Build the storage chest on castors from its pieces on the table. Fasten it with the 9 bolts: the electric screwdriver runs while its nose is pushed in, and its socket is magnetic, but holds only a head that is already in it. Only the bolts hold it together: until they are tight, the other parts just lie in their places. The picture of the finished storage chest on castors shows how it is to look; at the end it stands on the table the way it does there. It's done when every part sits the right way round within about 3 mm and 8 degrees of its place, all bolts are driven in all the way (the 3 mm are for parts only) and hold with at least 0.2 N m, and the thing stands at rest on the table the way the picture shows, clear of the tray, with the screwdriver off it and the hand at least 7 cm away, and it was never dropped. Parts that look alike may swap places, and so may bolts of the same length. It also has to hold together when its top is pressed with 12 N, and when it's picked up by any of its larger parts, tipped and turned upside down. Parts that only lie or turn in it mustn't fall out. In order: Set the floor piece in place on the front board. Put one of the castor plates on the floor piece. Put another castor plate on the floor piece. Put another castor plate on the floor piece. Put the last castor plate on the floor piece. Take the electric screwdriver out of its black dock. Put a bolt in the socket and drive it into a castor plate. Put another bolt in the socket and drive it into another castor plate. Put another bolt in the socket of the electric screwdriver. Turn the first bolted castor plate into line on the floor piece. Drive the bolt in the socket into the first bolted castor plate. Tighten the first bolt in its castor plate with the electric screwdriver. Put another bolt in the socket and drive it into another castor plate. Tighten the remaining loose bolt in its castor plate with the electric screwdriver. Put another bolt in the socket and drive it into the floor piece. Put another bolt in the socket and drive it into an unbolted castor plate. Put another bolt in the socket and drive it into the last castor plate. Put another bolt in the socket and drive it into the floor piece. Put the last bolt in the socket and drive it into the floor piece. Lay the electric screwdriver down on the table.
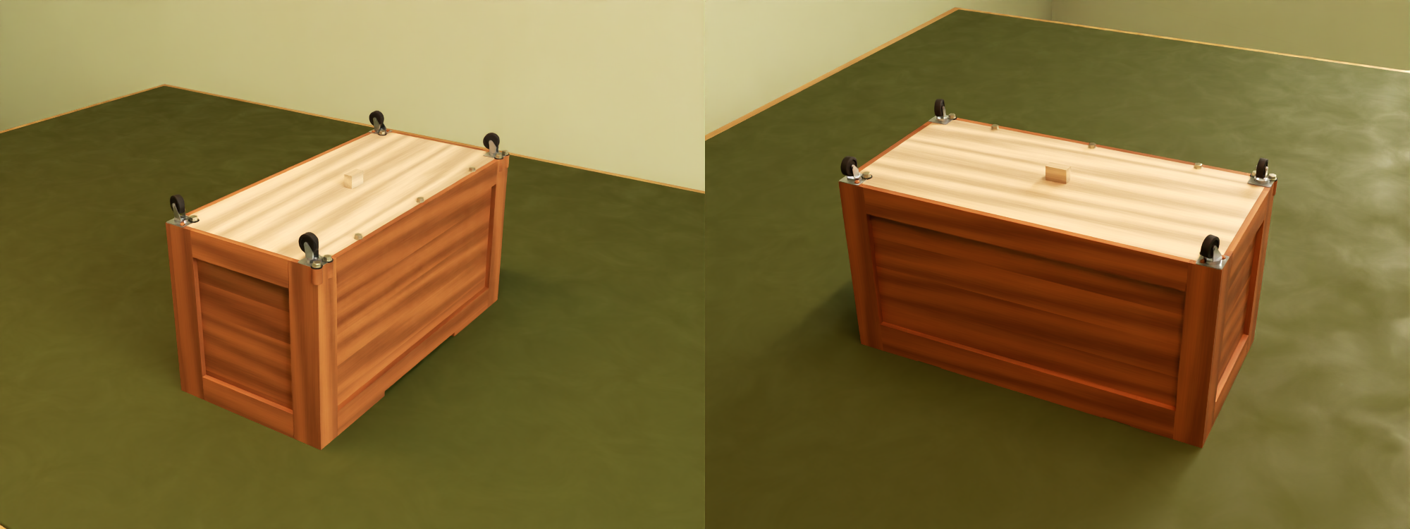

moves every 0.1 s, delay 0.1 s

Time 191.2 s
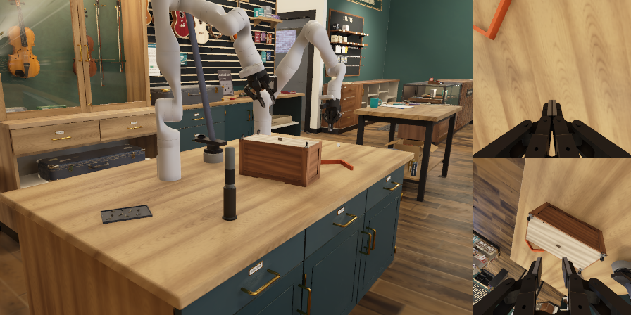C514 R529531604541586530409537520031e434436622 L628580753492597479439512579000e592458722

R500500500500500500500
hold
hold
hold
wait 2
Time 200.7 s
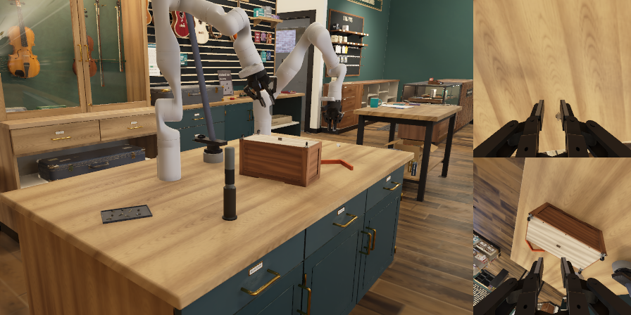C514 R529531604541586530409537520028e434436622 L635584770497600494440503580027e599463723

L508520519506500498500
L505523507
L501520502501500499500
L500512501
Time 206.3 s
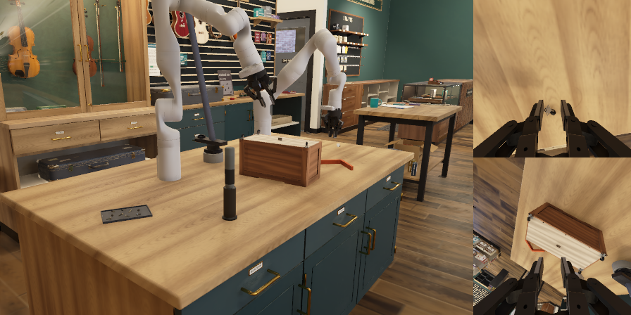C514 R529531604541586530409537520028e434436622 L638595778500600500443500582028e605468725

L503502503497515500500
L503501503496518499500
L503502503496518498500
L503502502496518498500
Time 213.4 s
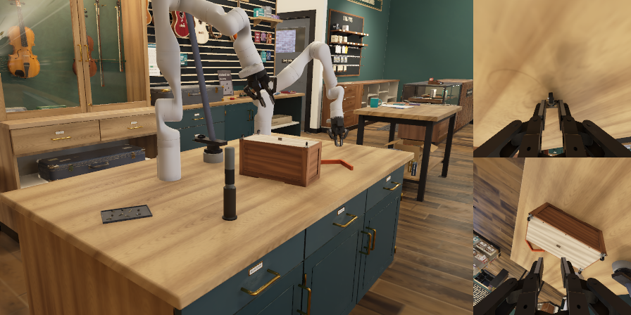C514 R529531604541586530409537520028e434436622 L648609784502589455600500504019e611477783

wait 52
R501499500
R501498501
R501497501
R501496502499500500500
R502495502
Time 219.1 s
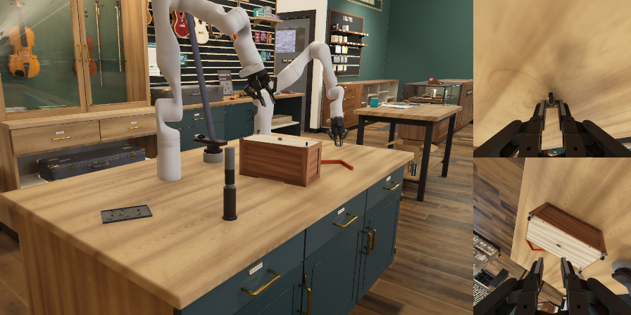C514 R530530604541586530409537520028e434436622 L648609784502589455600500504019e611477783

R502494503499500501500
R502494502499500501500
R502493503498500501500
R503493503
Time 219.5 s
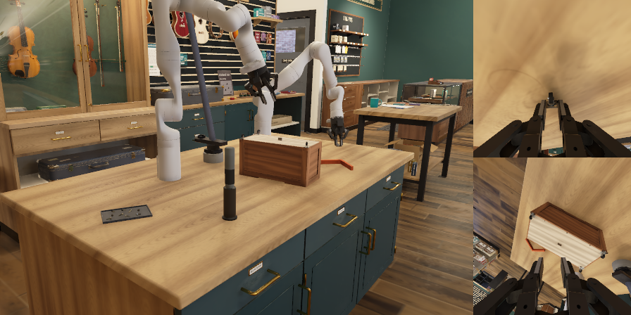C514 R530528605540587528409536519028e433436624 L648609784502589455600500504019e611477783

R503492505498500501500
R503492505498501501500
R503491506498501501500
R503492505498501501500
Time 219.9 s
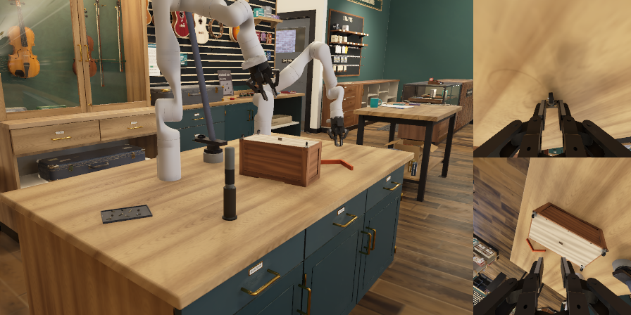C514 R532524607540588525409536519028e433436627 L648609784502589455600500504019e611477783

R503491506497500502500e502500508
R504491507497500502500
R504490507497501503500
R504491508497501503500e504501509
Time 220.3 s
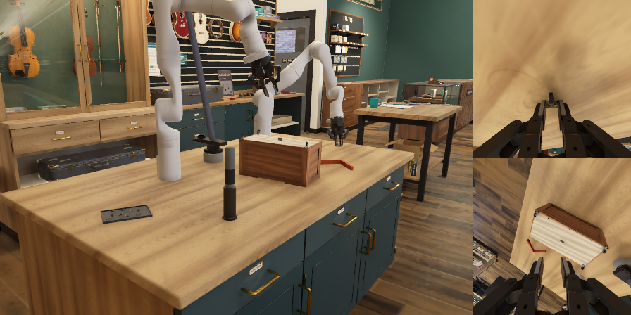C514 R533521610538590521408534518028e433436629 L648609784502589455600500504019e611477783

R504492507497502502500
R505492509497502502500
R505492509497502503500e504501506
R504493509497502503500
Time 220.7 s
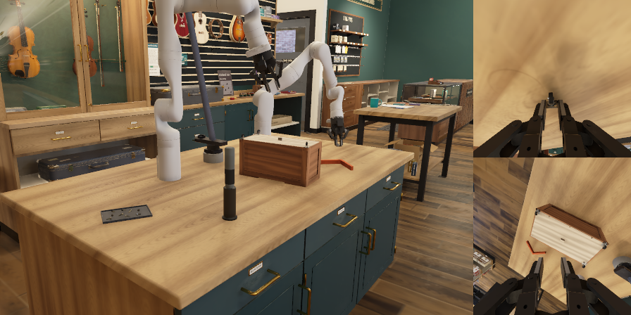C514 R535517613535592516407532519028e435437633 L648609784502589455600500504019e611477783

R504494510496502503500e506501508
R505495509496502503500e507501506
R506496510496502503500e509502507
R506497510497502504500e510502508
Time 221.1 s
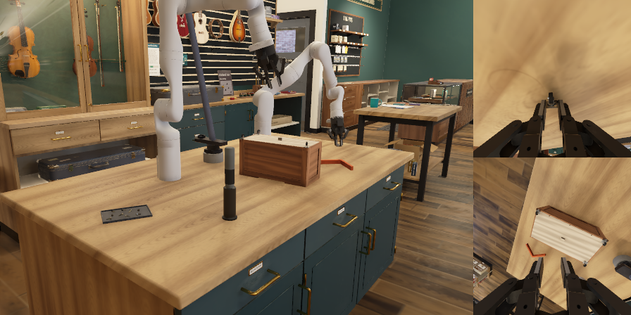C514 R537515617531594510406528521028e438437637 L648609784502589455600500504019e611477783

R506497510497503504500e511502507
R506498510497503504500e510502506
R506499511497503504500e511502506
R506500510497504504500e512502505
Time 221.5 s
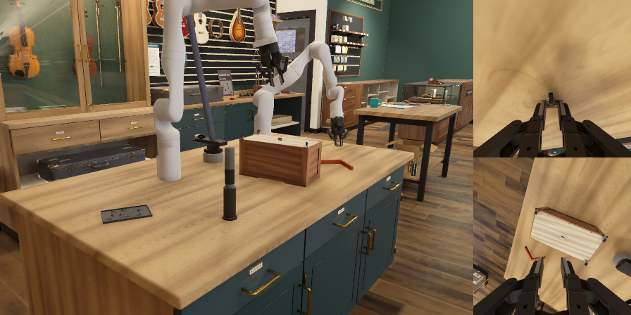C514 R539514621526596505406524523028e443438640 L648609784502589455600500504019e611477783

R506500510497504504500e512503505
R507501510497504503500e513503504
R507502509497504503500e514503503
R507503509498504504500e514503501
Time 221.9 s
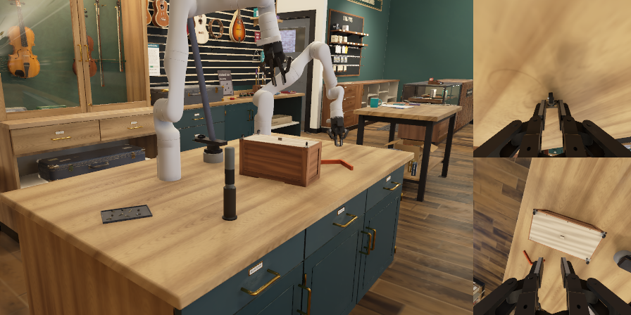C514 R542514625521598499406521528028e448439641 L648609784502589455600500504019e611477783

R507503509498504504500e515503500
R506503508498504504500e515503499
R507503508499504503500e514503498
R507504507499504503500e515503498
